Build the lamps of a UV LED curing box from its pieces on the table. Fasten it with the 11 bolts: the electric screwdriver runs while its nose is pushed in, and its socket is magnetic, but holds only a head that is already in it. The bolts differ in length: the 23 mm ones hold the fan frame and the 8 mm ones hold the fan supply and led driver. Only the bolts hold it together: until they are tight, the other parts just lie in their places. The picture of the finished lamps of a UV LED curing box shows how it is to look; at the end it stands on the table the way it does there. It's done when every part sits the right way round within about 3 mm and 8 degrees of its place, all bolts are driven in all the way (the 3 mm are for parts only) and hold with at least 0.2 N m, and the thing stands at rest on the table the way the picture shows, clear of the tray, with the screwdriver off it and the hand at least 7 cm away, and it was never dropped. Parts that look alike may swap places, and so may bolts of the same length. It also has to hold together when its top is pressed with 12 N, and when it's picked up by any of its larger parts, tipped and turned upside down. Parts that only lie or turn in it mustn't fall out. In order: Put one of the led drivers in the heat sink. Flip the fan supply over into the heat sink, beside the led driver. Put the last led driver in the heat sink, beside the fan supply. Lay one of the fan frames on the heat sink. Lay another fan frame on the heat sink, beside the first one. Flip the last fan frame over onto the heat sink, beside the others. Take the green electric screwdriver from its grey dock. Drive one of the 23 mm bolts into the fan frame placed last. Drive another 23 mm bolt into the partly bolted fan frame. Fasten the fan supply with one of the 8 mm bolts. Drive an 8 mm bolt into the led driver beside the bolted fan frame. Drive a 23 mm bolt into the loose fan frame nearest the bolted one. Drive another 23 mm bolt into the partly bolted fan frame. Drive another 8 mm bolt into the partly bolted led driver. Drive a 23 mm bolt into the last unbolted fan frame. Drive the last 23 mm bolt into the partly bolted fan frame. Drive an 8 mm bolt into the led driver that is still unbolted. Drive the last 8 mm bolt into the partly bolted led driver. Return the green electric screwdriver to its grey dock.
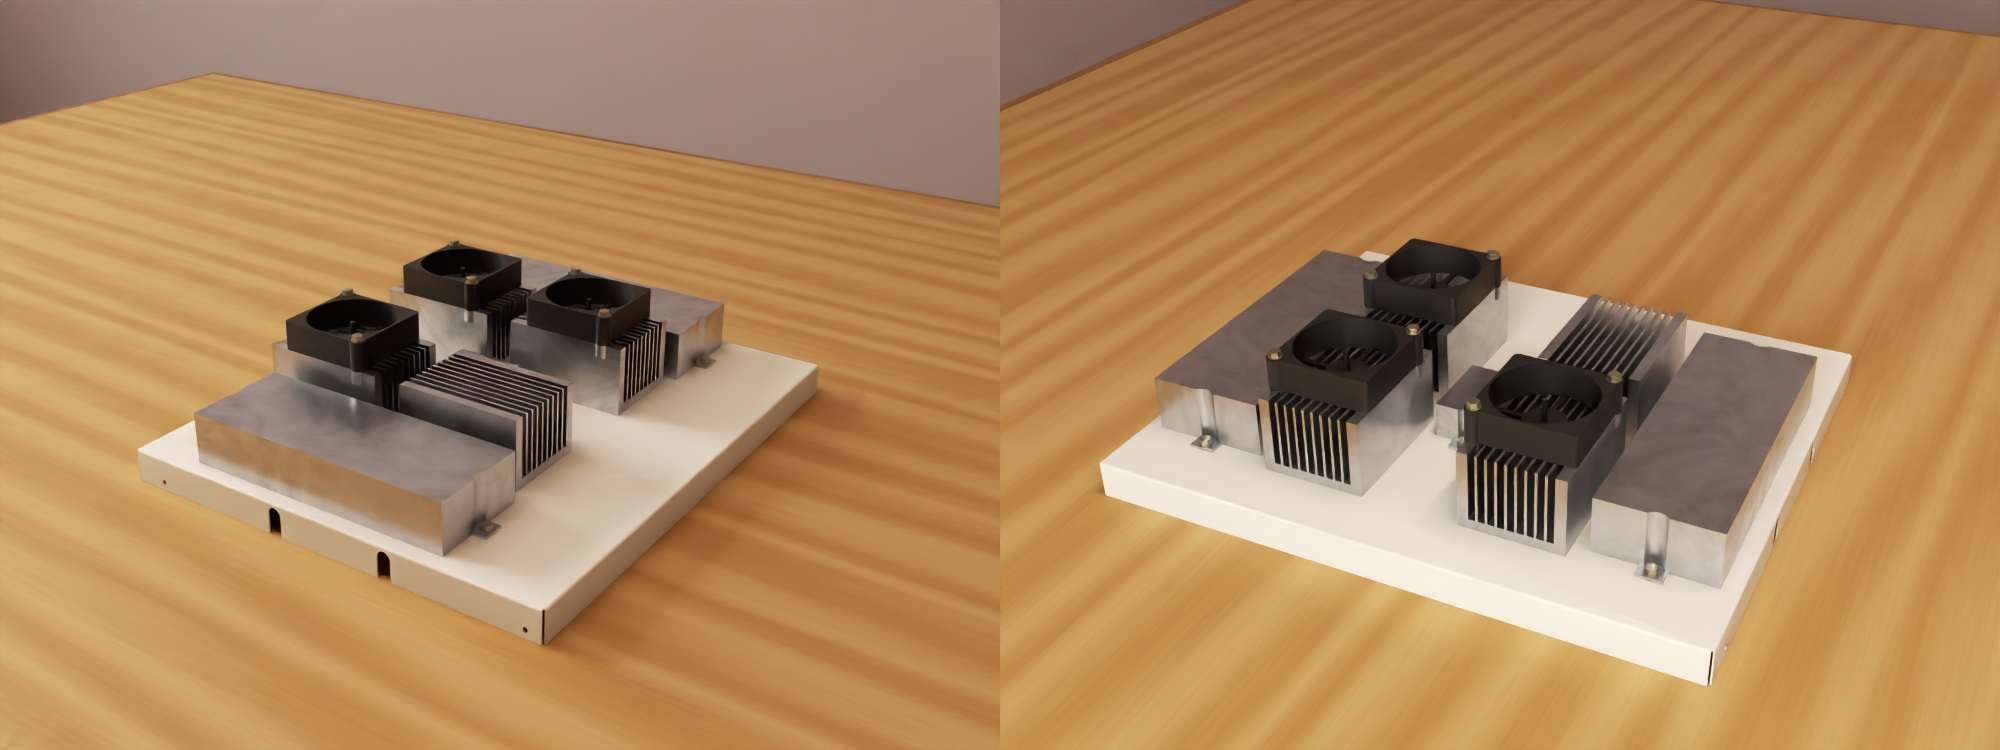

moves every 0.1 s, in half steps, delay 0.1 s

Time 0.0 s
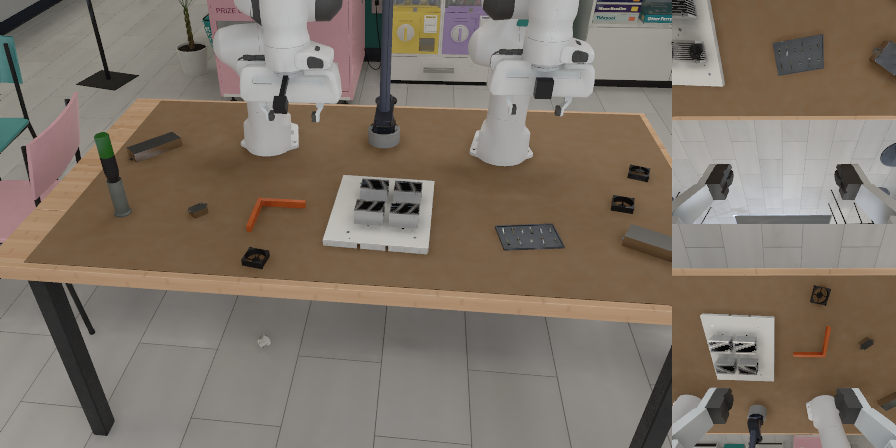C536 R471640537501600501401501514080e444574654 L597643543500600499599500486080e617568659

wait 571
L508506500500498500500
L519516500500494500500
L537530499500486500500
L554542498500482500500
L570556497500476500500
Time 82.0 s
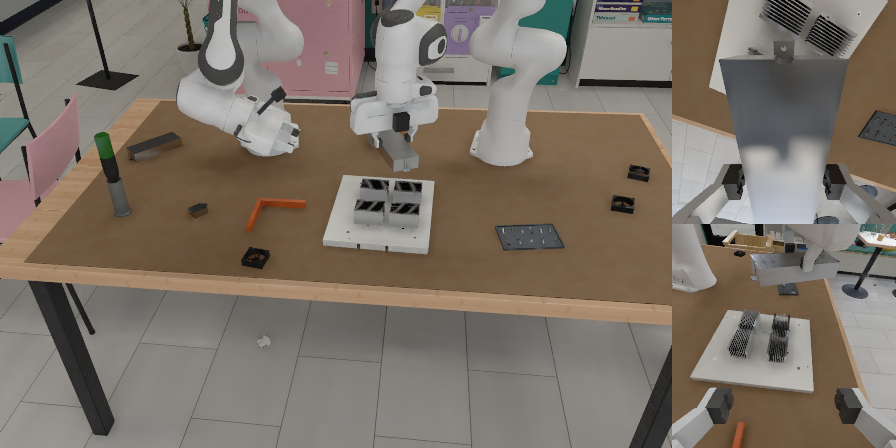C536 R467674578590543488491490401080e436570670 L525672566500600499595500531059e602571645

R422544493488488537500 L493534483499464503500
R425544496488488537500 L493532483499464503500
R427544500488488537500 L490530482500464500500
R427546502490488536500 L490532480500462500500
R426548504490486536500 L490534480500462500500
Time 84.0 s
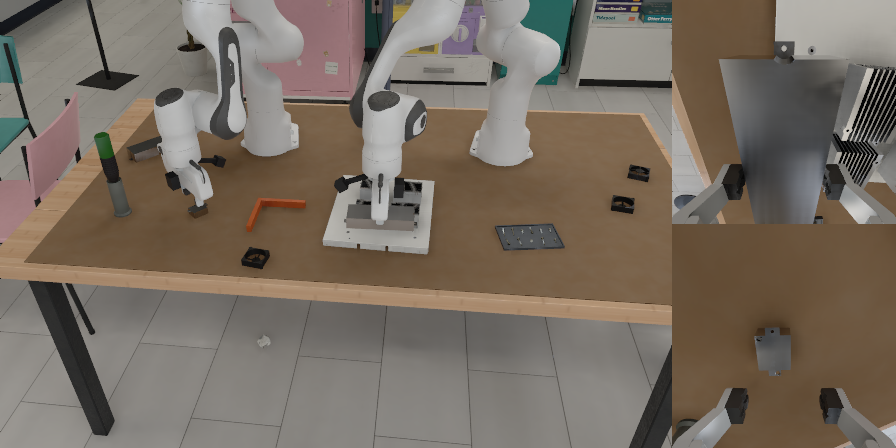C536 R397721589502600501562499421056e430578647 L518709551499600499511501599059e575588626

R498528501499500503500
R498514501
hold
hold
R500500500
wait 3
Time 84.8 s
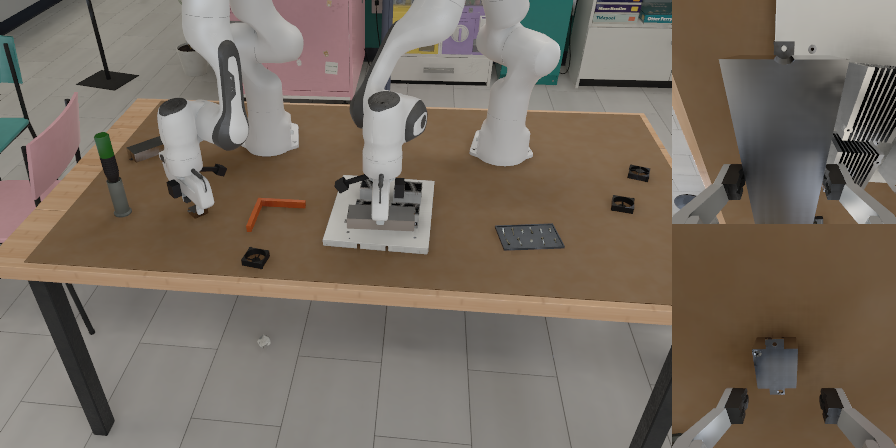C536 R396726589500600500562500421056e428582641 L518709551499600499511501599059e575588626

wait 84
R501500504 L501498502
R503500510500498500500 L502502508e492502509
R506504513 L504510513
R507508515500498500500 L505518517502500499500e483506514
R506514513 L507526515e476512512
R502518508 L502534512e469518509
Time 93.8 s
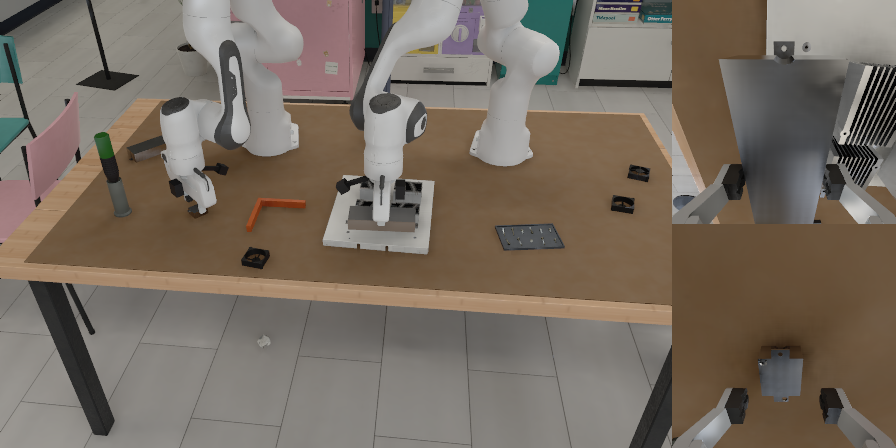C536 R397727592500600500563500422056e428581641 L519712553499600500511500599059e573589628

R503518501 L502534506
R502514499500500500473 L501528502e477518501
L500516500
L498508501
R500500500 L499502498
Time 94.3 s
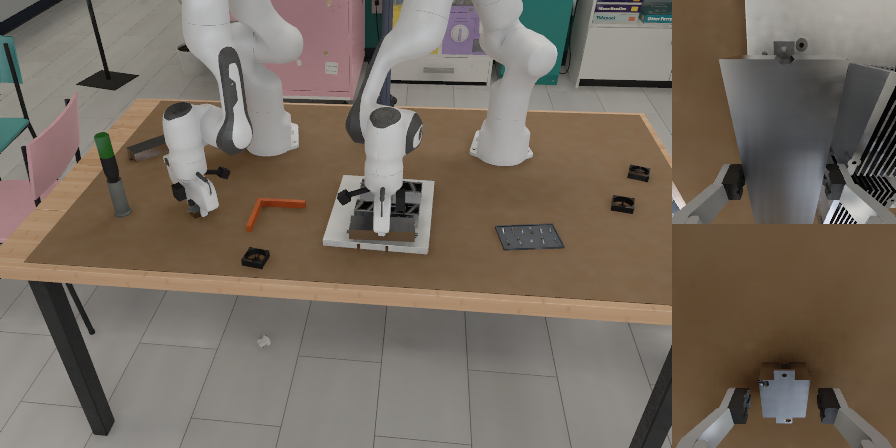C536 R398731593500600500563500422045e427584639 L519721555500600501511499599059e566593629

R500500500500500500492 L499502498
hold
L500500500
L500498500
hold
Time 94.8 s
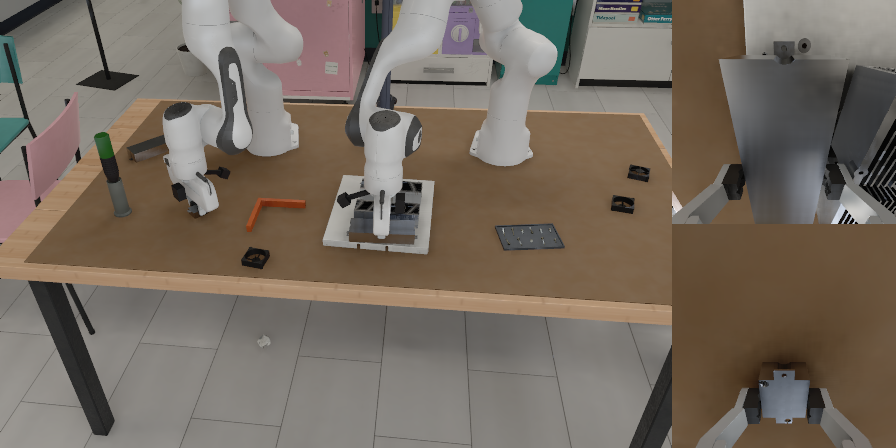C536 R398731593500600500563500422033e427584639 L519722554500600500511500599059e566594628

L502498499
hold
hold
L499500498
hold
L499498498498500501500
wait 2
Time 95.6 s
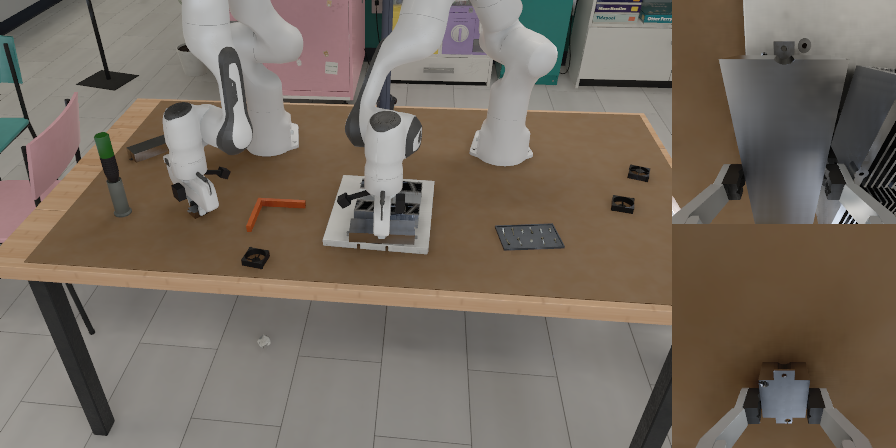C536 R398731592500600500563500422033e427584639 L519722554499600501510499599059e566594628

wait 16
L500504500500502500514
L500504500500502500504
hold
hold
hold
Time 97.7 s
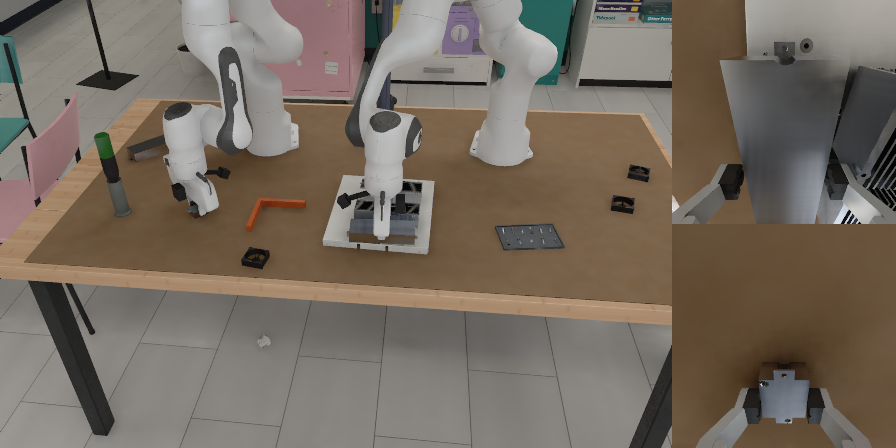C536 R398731592500600500563500422033e427584639 L519723554499600501510499599063e566595628

hold
L500498500
L500494500
L500490500
L499484498
L497480497
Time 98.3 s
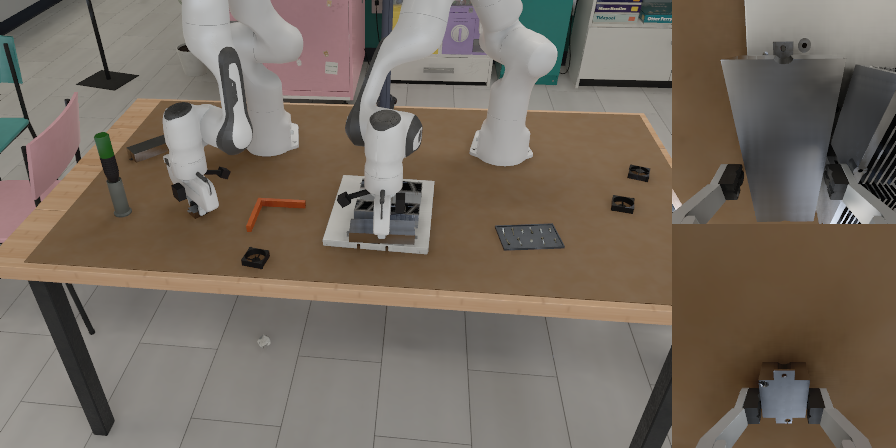C536 R398731592500600500563500422033e427584639 L519721554499600500511500599063e566594628

L491478492
L486484490500500500460
L481492485500500500460
L476498482500500500460
L475500480
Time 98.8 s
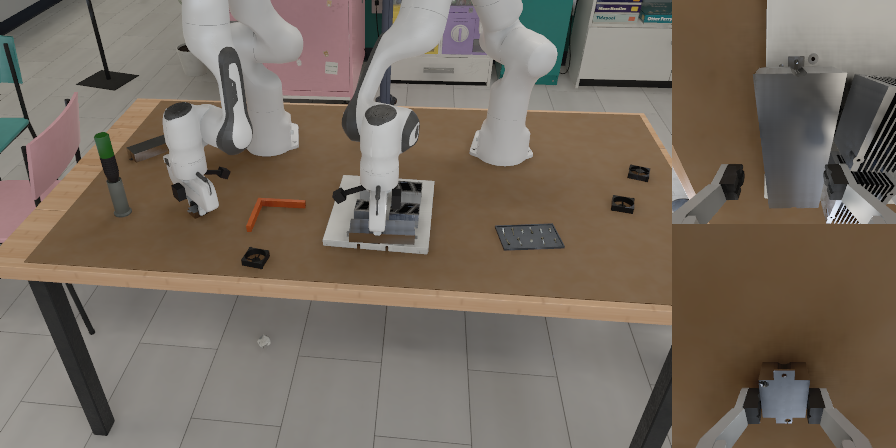C536 R398731593500600500563500422033e427584639 L516717551499600500511500599055e566593629

L475500479500500500460
L475504479499500498467
L473504479
L478506482
L483508484
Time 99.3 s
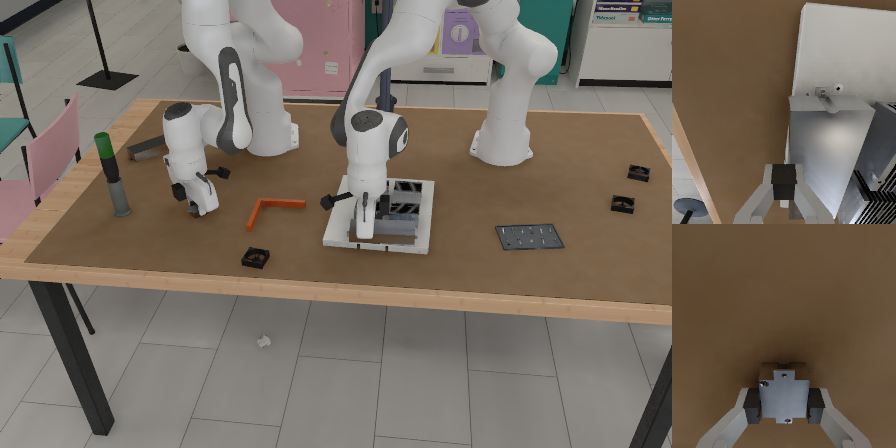C536 R398731593500600500563500422033e427584639 L509718546501600500511500599000e563599626

L489516491
L492520496e484520501
L498522501
L497516503e486512509
L500512506
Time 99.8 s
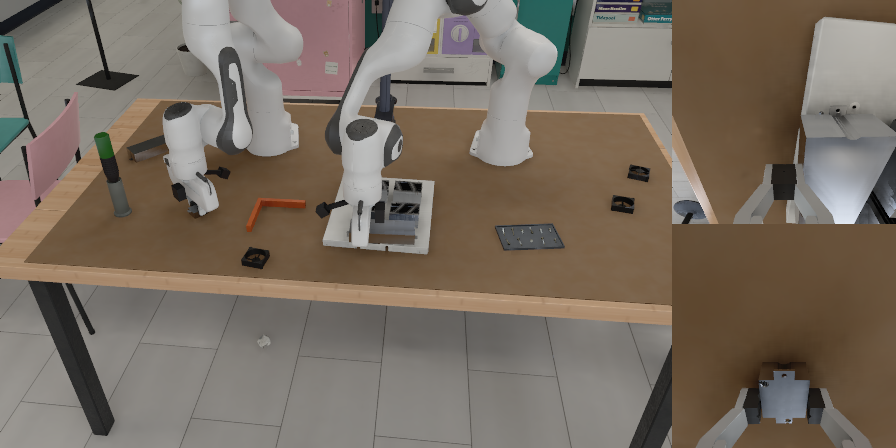C536 R398731592500600500563500422033e427584639 L507722545500600500511499599000e559603625

L499508509500504500500
L499504511500506500500
L499502509500506500500
L497502511500506500500
L497502509500506500500
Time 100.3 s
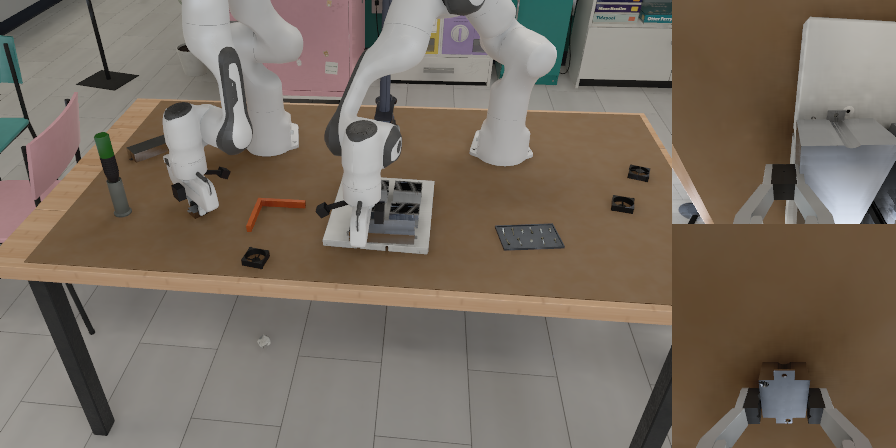C536 R398731592500600500563500422033e427584639 L506724546500600500514500599000e558604626

L498502507500506500500
L499500504500506500500
L499500504
L501500504500502500500
L501500502
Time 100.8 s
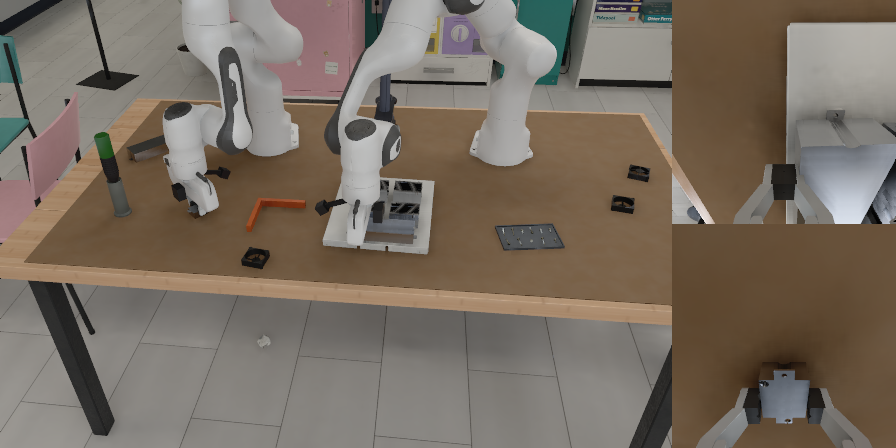C536 R398731592500600500563500422033e427584639 L506724548500600500519500598000e558603626

hold
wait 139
R500496500 L500498500
R500490500 L499494498
R500474500 L499478496
R500458500 L500460494
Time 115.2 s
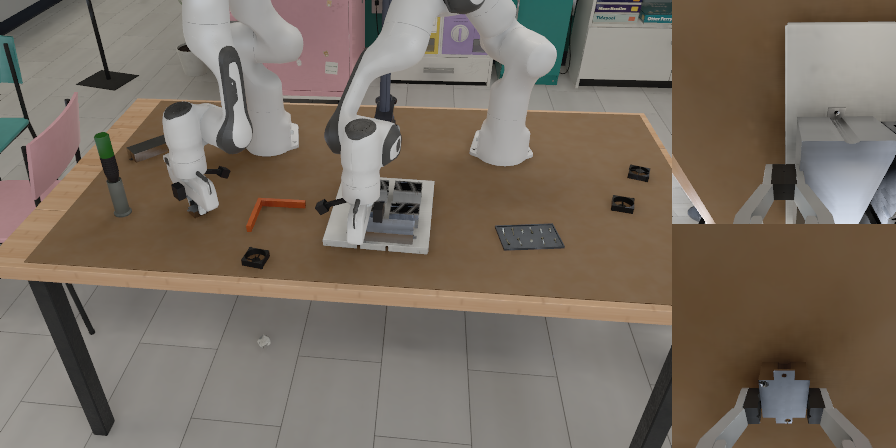C536 R398730593500600500563500422033e427583639 L506723548500600500519500598000e559603627

R508446493499500496500 L500442494501498502500
R523444487499502490500 L502432493502496506540
R542448474499504484500 L502438499504494513540
R559456461499504475500 L506454505507492521540
R571462453499504469500 L507472508508490527540
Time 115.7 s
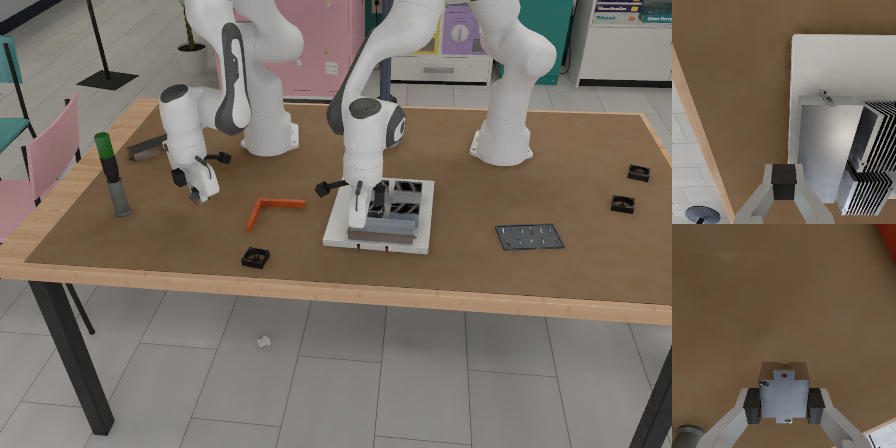C536 R403717590506600499561495421033e430576651 L506709547495600501517500599000e565595629

R579464450498506465500 L507478508508488533540
R584462455497506463500 L509482508509486535540
R591464461496506461500 L509484508509486535540
R592464467497506463500 L507484510511486534540
R592464473497506463500 L509484510511486534532
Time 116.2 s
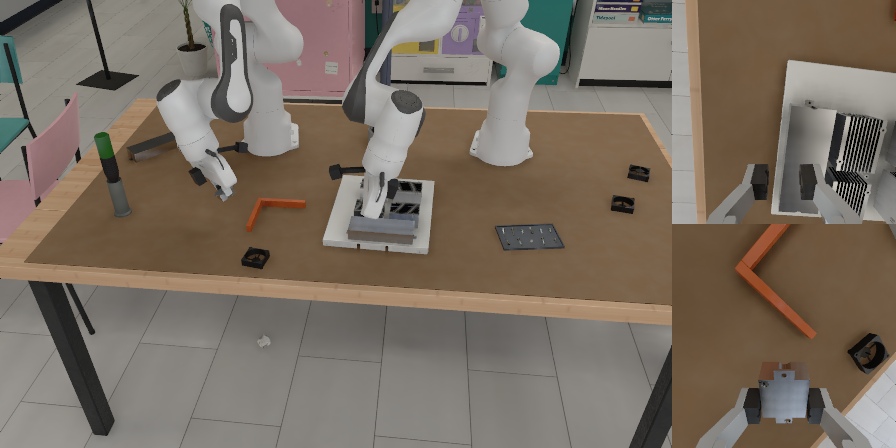C536 R424708578535593496553476419033e433574655 L508703549467594506506496600030e575588627

R592464478497506463500 L511482507511486534500
R592466480499506463500 L511482509513488536500
R595466481499504463500 L512480511517488535500
R595464483499504463500 L512478511518488532500
R596464485499504465500 L512476513518488532500
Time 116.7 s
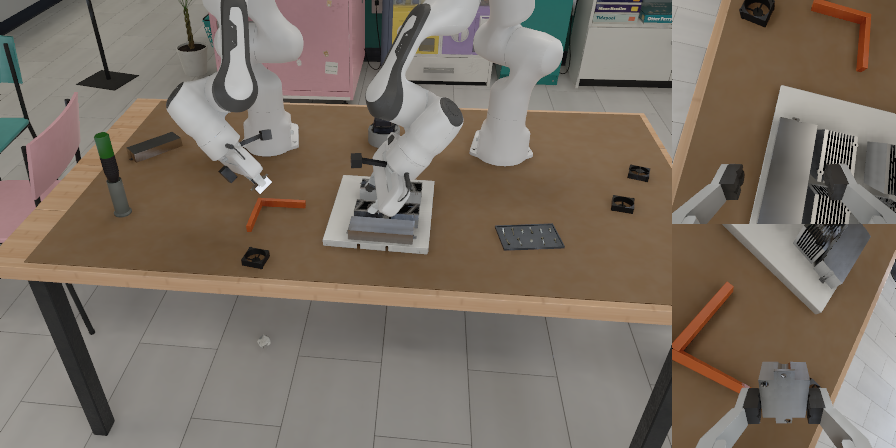C536 R448698572562578491538460417033e435574656 L511699552439578509497486599062e584584625

R596462485499504465500 L514478512518488532500
R596462487501504464500 L514478512519490534500
R595462487501504462500 L515478514521490533500
R595462489501504462500 L517476514522490531500
R596460491501504464500 L517474516524492530500
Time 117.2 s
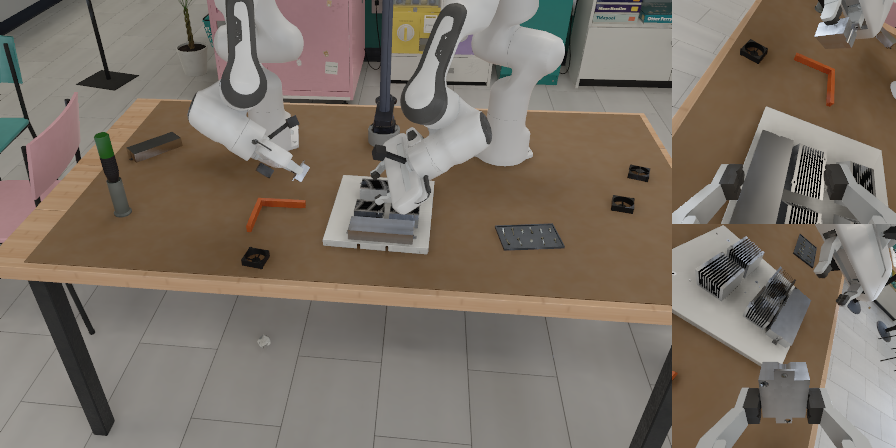C536 R473688569583555489521451415033e437574655 L515693555418556512493468595062e591581624

R594460494501504464500 L519472515526492530500
R593462496501504462500 L519474515526492530500
R592466501501502462500 L519470513527492527500
R594466506501502462500e521508481 L521472514529494527500
R588466508501502464500 L524468518530496524500
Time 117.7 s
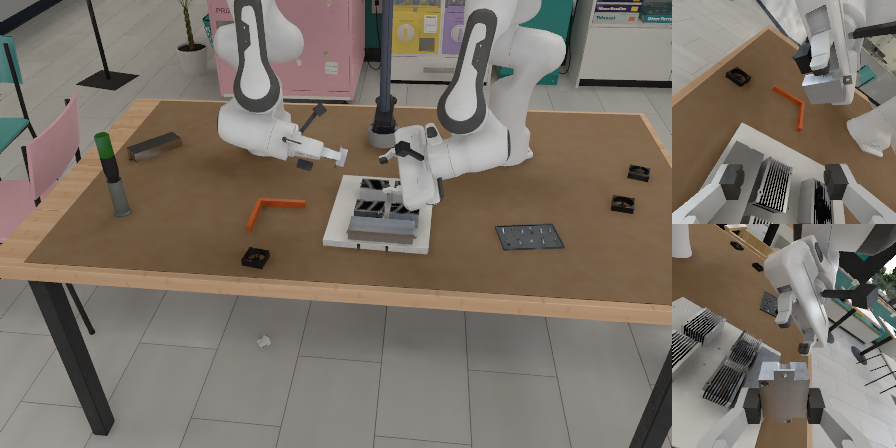C536 R497678567596525487502448415033e440575652 L519686559405530514496447585062e596580623

R579470513501502468500 L527470519532496522500
R560476511501500477500 L527466521533496519500
R540484508501500483500 L532464522534498517500
R520490502 L530464522533500513500
R507498502501500496500 L530468522531500507500
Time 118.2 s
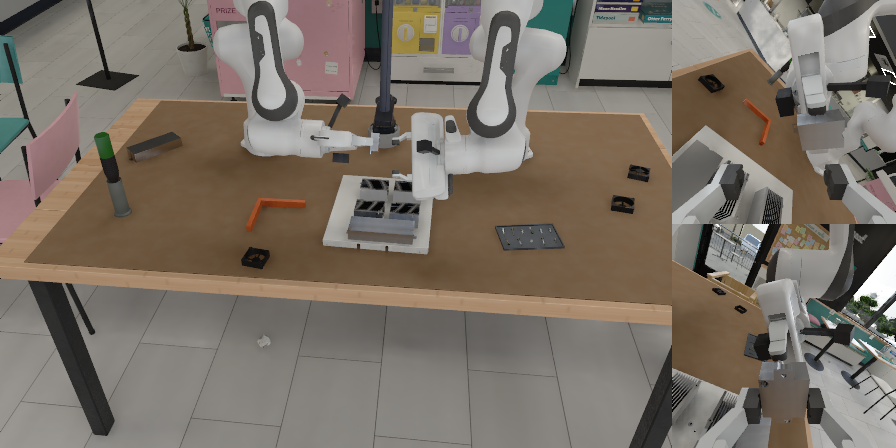C536 R515671570599502486489450414033e444577649 L526677564401508514504425566062e601578625

L520474519525500505500
L514482512516500503500
L504492507509502501500
hold
L500498500
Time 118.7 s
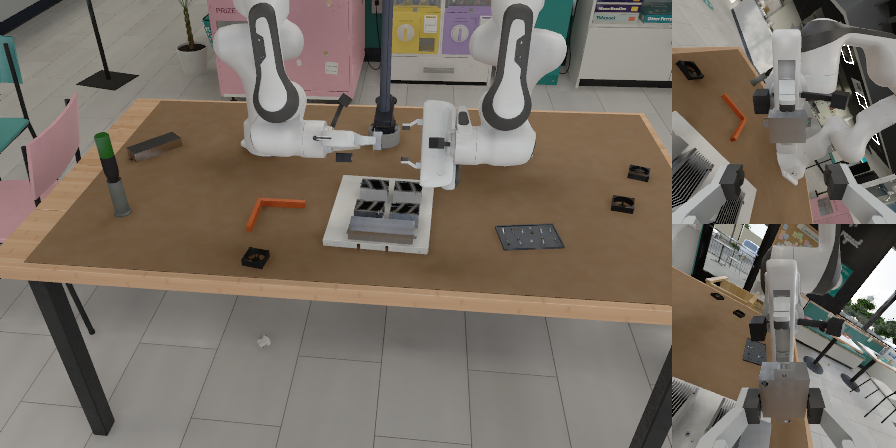C536 R516670570599500486488450414033e445577649 L531672568401501514507414550062e605575629

L501500502
hold
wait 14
L496500499
L489500499
L478498503
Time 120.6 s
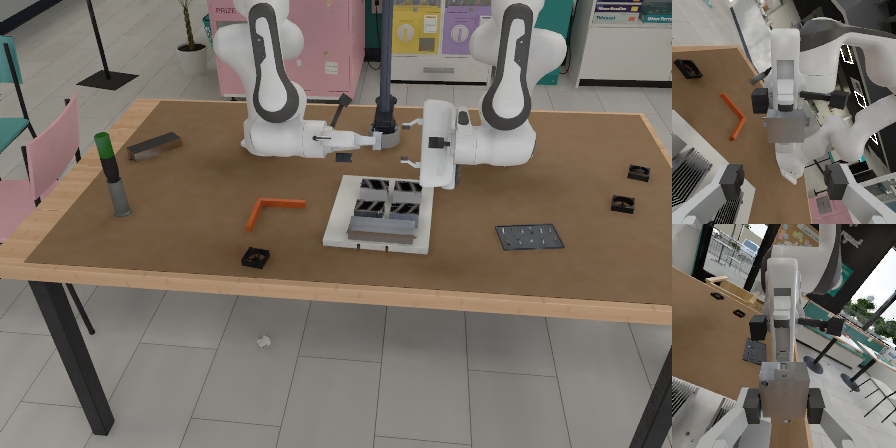C536 R516670570599500486488450414033e445577649 L531672568401501515507414550062e605575629

L466498504500498500500
L458496505
L457498503
L463498503
L474500504
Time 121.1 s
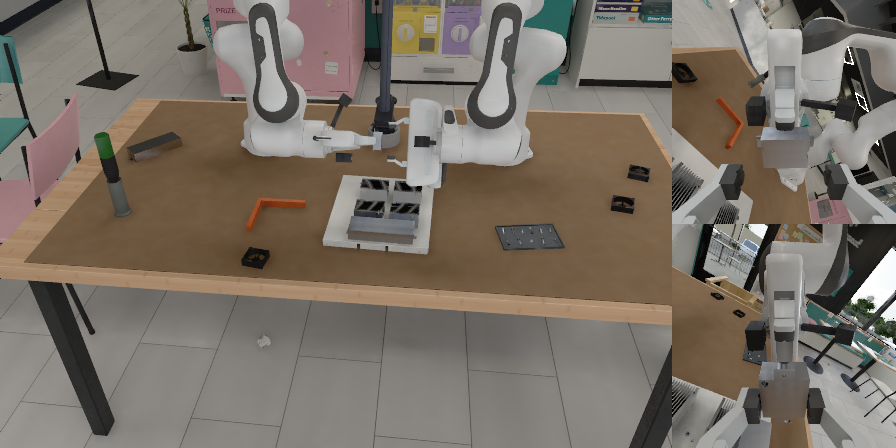C536 R516670570599500486488450414033e445577649 L522671569401500514507414550062e602576629

L484500501
L488500502
hold
hold
L500500500
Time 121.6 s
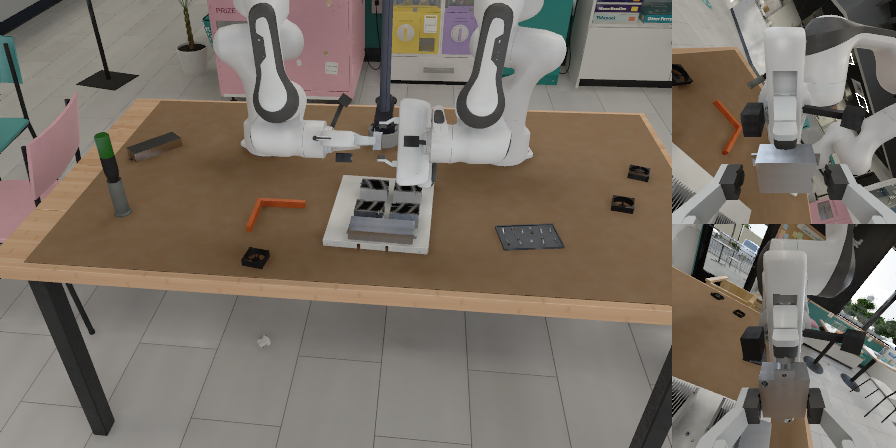C536 R516670570599500486488450414033e445577649 L517671570401500514507414550062e601576629

L500500500501500502473
hold
hold
hold
hold
L500502500499500498492
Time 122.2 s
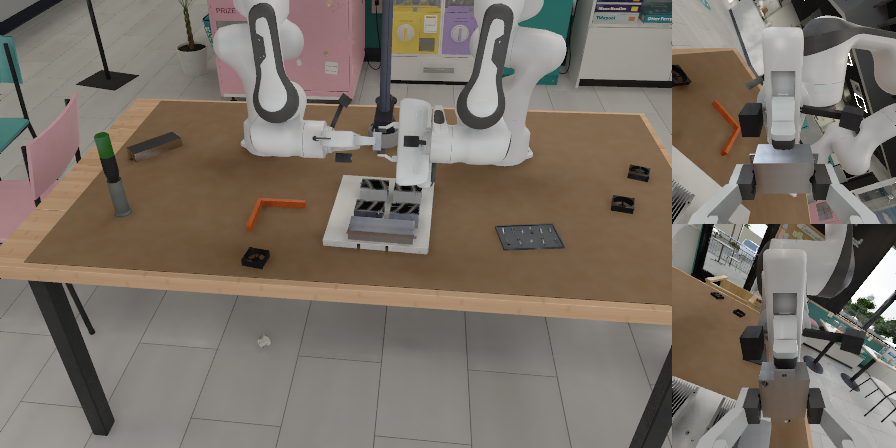C536 R516671570599500486488450414033e445577649 L517671570401500514507413550040e601576629

hold
hold
hold
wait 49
R502498499500500500523
hold
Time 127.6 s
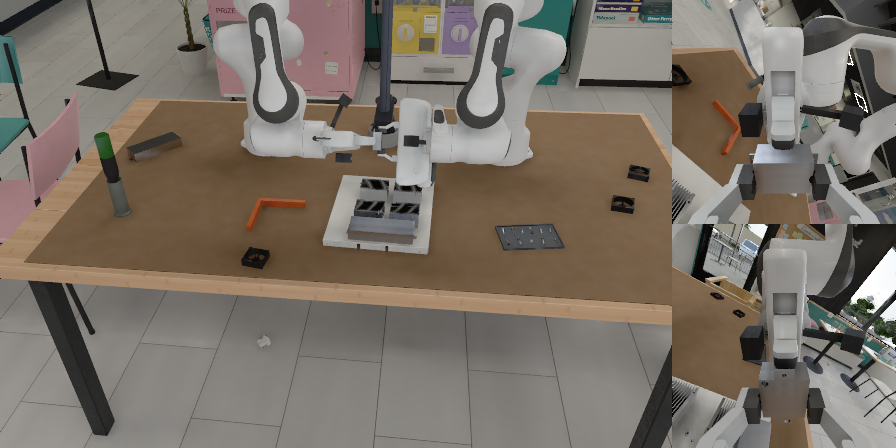C536 R516670570599500486488450414033e445577649 L517671570401500514507414550040e601576629

hold
hold
R498502501 L500498500
R492500502
R482500503
R467500502
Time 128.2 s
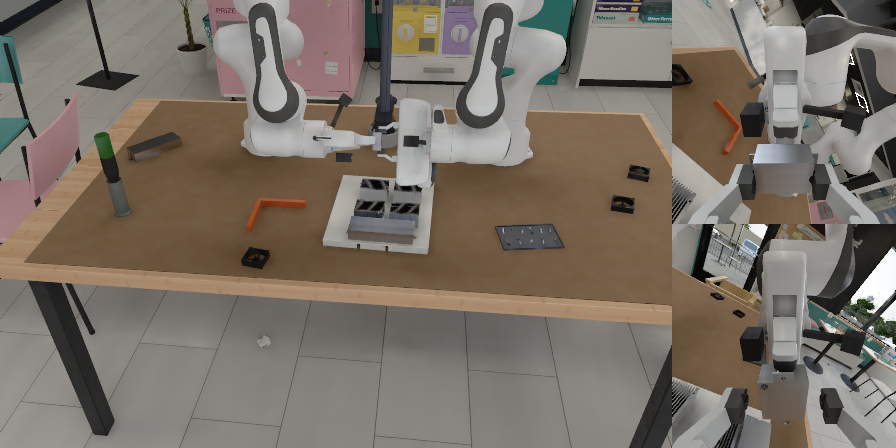C536 R516670570599500486488450414056e444577649 L517671570401500514507414550040e601576629

R453502502503500501500
R439504500507500502500 L506500498
R435508499514502504524 L512500498
R431514492521502508500 L522500495
R434516489529502512500 L528502496496500499500
